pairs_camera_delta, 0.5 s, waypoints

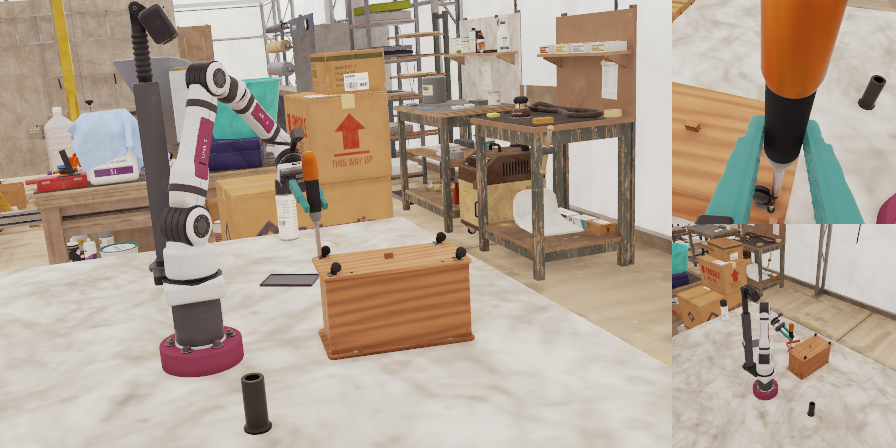R -45 -41 1589, 35 61 -71, -93 17 -32, 29. Camera 608, -8 -97 -22

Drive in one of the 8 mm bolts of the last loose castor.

position x=+1 y=+5 z=+2 rotation rx=+0.0 ry=+0.2 rz=+0.1 grip=-29
